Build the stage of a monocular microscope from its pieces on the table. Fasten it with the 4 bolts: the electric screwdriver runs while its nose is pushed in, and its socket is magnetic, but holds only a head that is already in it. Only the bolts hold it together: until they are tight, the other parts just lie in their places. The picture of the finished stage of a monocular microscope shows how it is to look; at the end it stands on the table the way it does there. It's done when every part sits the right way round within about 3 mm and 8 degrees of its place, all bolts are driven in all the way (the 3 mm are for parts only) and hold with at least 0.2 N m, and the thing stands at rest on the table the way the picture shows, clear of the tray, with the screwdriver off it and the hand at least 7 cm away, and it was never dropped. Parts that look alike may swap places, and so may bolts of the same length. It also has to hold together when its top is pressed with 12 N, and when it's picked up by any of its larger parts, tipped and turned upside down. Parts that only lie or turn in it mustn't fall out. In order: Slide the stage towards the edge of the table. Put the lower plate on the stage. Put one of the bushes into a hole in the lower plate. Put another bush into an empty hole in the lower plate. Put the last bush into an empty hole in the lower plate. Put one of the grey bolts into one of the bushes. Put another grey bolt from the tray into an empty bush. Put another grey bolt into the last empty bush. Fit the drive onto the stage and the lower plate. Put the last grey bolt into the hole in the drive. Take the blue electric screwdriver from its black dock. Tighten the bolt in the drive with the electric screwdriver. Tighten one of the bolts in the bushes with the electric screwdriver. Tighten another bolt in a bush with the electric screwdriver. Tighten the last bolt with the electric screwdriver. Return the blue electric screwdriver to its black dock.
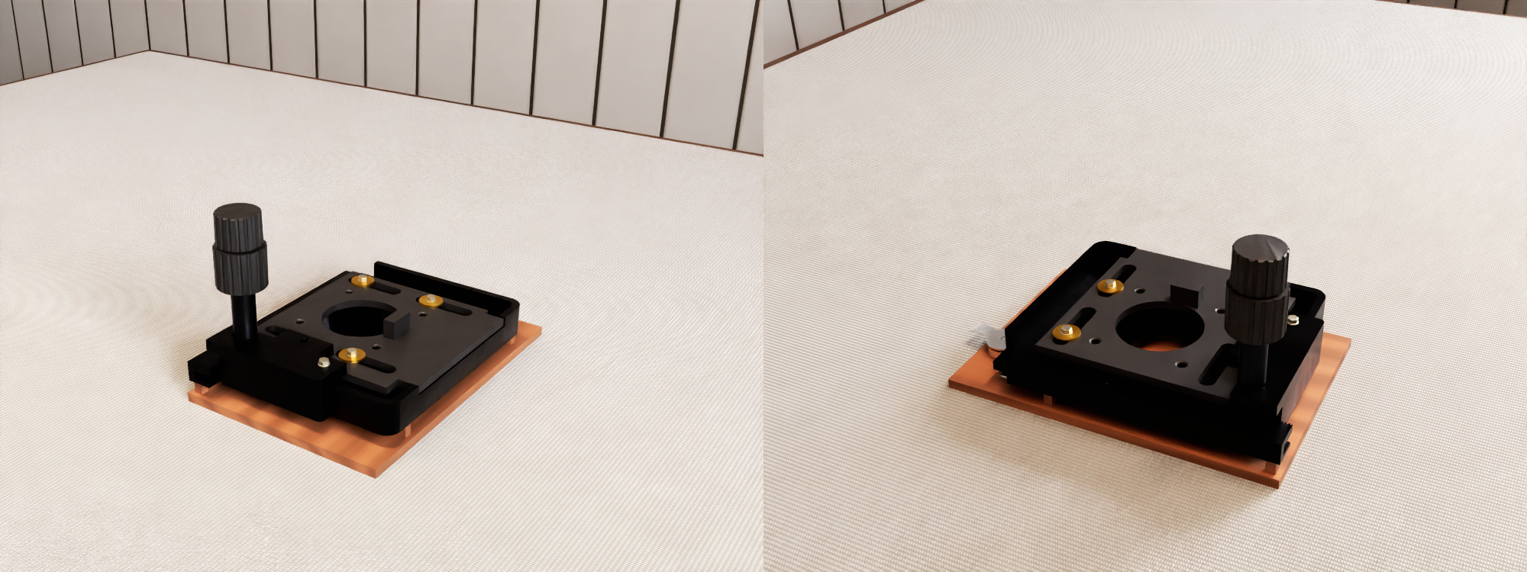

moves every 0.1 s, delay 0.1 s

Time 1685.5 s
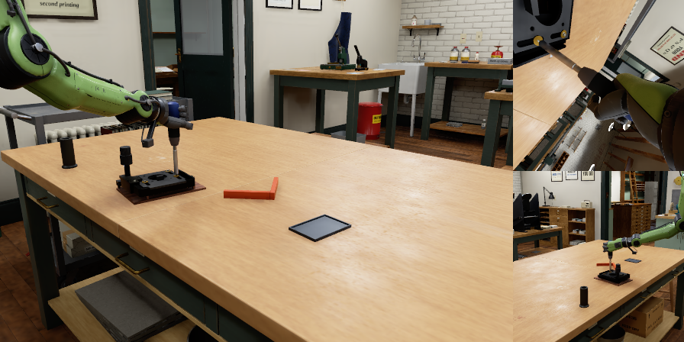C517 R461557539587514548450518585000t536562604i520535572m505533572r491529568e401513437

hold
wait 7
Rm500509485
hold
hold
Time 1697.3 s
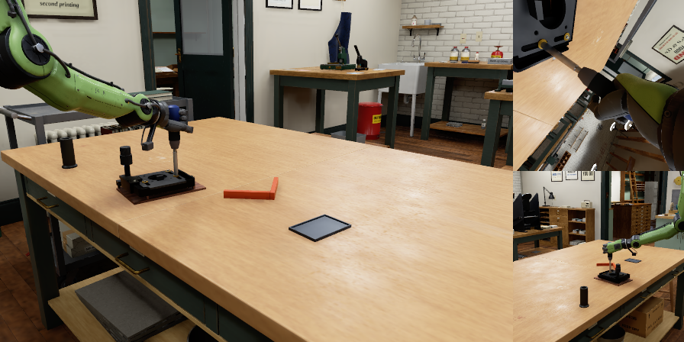C517 R461560540587515547451518585000t536562604i520535572m505533572r491529568e401513439

hold
hold
hold
hold
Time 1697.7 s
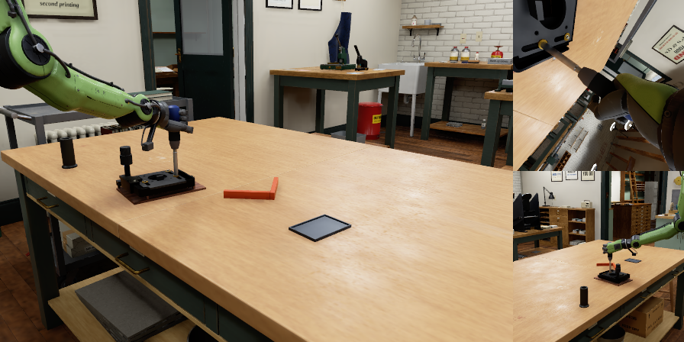C517 R461560540587515547451518585000t535562604i520535572m505533572r491529568e401513439

hold
Rr500511483
hold
hold
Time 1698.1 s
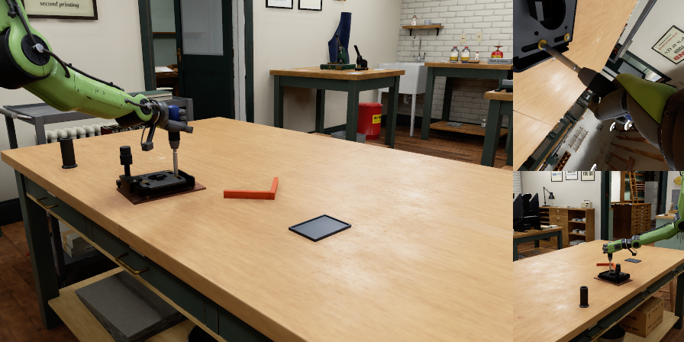C517 R461560539587515547451518585000t535562604i519535572m505533572r491529568e401513439

Ri500509485
R503506501
hold
hold
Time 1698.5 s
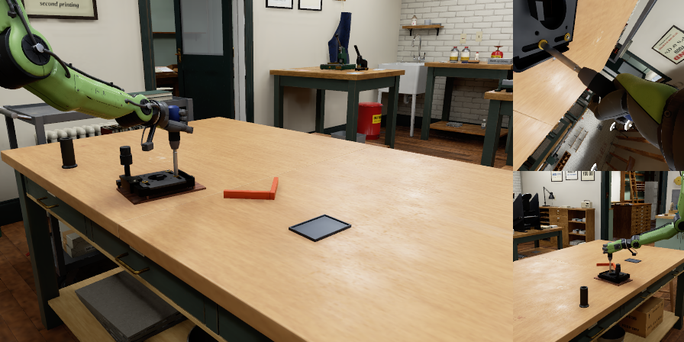C517 R461560539587515547451518585000t535562604i519535572m505533572r491529568e401513439

hold
hold
hold
Ri501509485m500509484
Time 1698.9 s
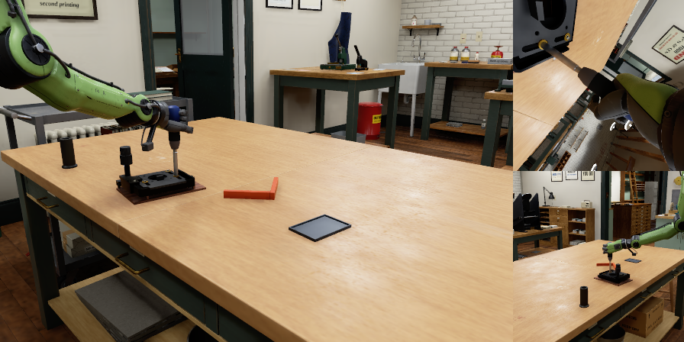C517 R461560539587515547451518585000t535562604i519535572m505533572r491529568e401513439

hold
hold
hold
hold
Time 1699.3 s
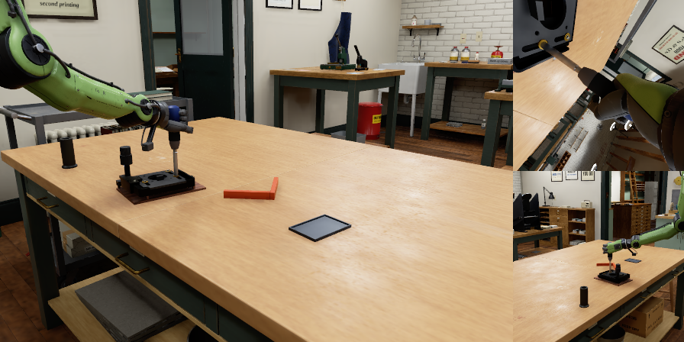C517 R461560540587515547451518585000t535562604i520535572m505533572r491529568e401513439

hold
hold
hold
Rr499511483
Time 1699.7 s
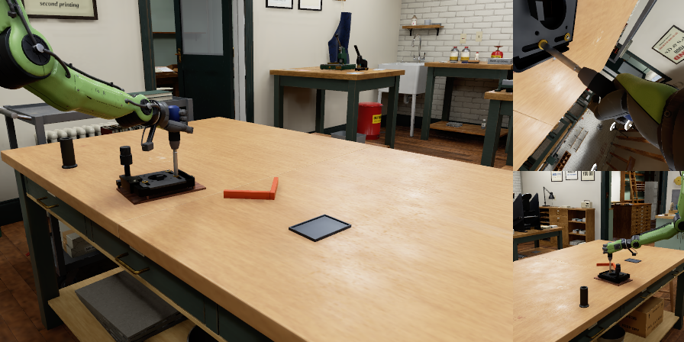C517 R461560540587515547451518585000t535562604i520535572m505533572r491529568e401513439

hold
hold
Ri500509485
Rm501510485
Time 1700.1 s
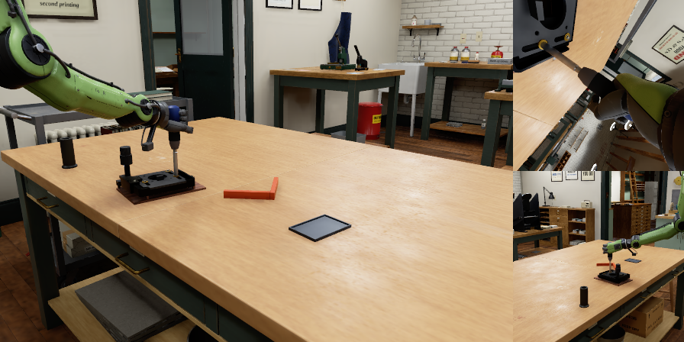C517 R461560540587515547451518585000t535562604i520535572m505533572r491529568e401513439

hold
hold
hold
hold
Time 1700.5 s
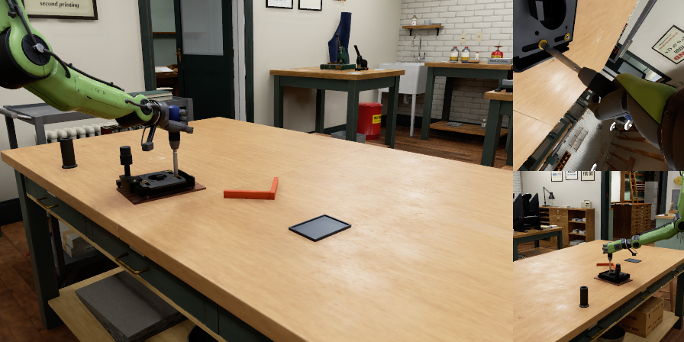C517 R461560540587515547451518585000t535562604i519535572m506533572r491529568e401513439

hold
hold
hold
hold
